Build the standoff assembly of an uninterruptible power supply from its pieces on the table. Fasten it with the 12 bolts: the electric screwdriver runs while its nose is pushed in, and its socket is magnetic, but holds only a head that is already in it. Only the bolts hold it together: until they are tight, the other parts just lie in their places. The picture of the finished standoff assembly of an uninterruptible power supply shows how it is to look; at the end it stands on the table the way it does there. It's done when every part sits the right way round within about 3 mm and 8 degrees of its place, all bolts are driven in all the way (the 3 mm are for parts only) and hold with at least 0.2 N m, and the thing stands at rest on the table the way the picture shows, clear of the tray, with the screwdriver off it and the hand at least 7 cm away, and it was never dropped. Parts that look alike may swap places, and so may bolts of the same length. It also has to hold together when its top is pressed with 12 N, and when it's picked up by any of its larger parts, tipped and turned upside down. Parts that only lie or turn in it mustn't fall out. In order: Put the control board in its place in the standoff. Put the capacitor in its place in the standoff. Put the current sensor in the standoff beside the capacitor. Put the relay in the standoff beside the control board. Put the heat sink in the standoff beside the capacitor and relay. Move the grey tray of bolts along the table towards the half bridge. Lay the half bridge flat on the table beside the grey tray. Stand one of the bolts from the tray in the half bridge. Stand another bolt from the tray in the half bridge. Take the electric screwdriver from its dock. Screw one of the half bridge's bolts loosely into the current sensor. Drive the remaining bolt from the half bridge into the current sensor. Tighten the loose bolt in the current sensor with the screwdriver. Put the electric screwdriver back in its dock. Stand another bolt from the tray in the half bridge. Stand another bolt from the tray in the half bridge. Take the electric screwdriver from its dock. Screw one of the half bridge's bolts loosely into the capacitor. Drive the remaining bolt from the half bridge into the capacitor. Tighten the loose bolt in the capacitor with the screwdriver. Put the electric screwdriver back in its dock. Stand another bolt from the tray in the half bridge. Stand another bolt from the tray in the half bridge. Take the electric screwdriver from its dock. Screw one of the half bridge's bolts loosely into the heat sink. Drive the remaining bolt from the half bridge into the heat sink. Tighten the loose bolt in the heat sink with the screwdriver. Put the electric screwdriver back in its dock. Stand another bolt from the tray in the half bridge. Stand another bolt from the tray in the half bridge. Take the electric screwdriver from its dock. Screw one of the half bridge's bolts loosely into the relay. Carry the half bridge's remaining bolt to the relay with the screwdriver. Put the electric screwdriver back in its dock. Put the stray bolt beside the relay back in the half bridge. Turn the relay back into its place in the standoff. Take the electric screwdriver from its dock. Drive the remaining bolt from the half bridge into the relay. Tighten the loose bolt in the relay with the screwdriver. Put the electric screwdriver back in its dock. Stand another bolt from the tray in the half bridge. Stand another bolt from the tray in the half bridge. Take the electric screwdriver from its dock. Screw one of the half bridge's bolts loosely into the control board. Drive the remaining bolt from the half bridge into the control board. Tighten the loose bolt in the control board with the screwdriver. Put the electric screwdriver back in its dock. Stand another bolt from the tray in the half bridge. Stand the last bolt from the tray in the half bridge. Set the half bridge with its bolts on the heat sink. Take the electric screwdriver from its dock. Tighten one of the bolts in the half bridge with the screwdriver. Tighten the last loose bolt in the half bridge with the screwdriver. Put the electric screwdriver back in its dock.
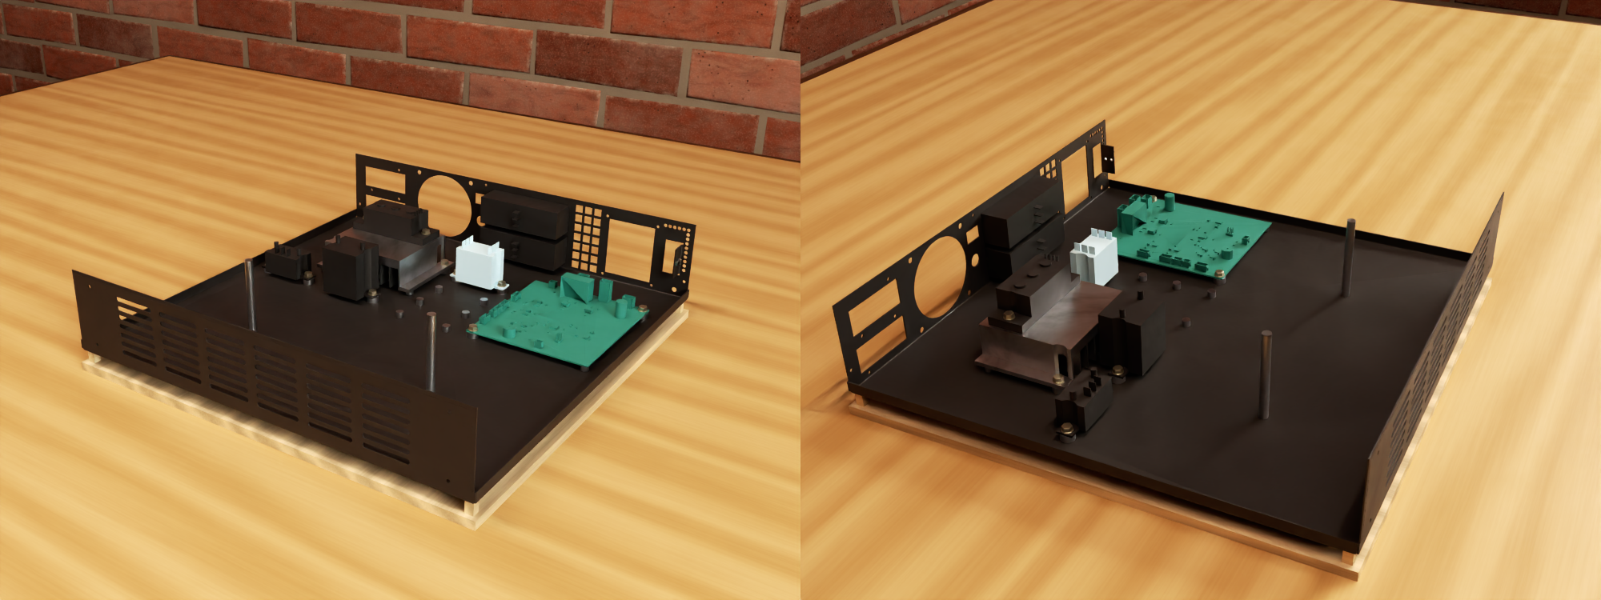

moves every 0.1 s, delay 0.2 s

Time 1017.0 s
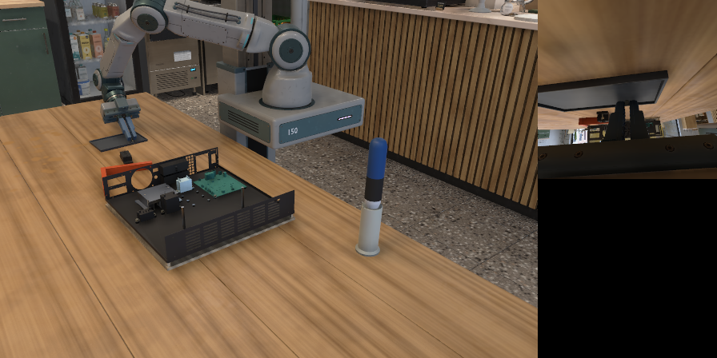C525 R399632598543562434584500555006e424538592

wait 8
R500496500
R500490500
R501482496504500502500
R503476488509501506500
R505475479516501510500
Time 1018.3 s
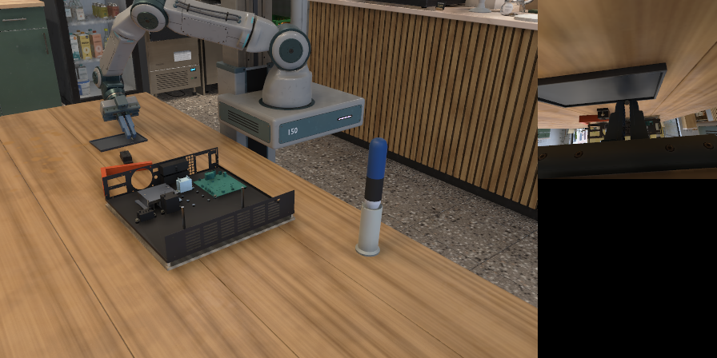C525 R399629598543562434584500554006e424537592

R506479472522501514500e534449441
R506487467526501515500
R507494465528501516500
R507499466528501516500
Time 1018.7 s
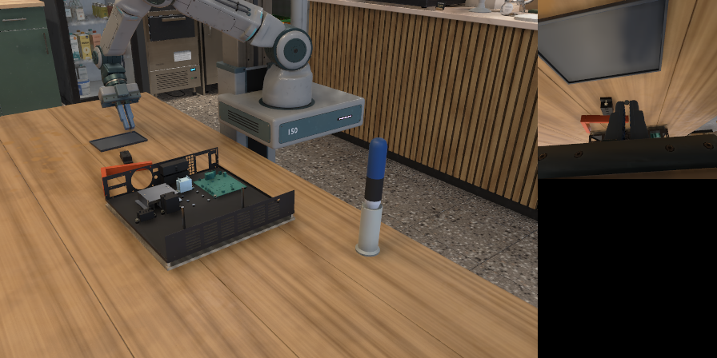C525 R401620589530582451585500553006e433520577

R507501468528502516500
R506502468529502515500
R506502467529502515500
R506503466529502515500
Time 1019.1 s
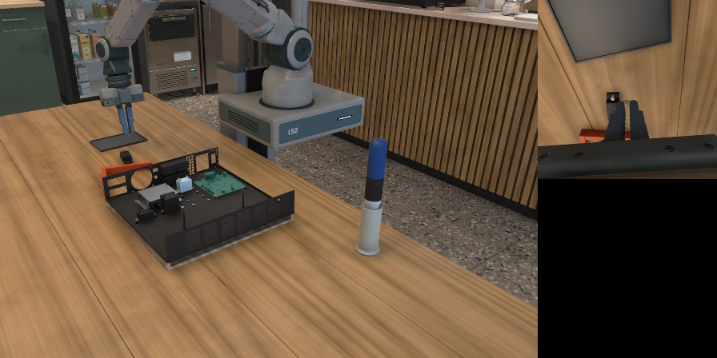C525 R404620575509599487587499550006e453507551

R507505467529502515500e565540428
R506509470527501514500
R504513474523501513500
R503516482515501509500
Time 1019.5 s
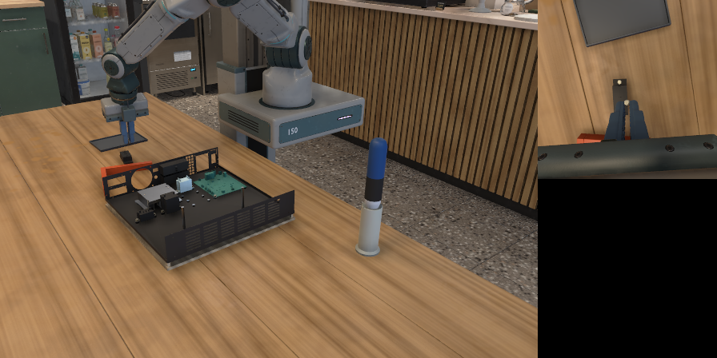C525 R406621562489596526588498547006e478514523

R501515491507501504500
R500511498502500501500
R500506500
hold
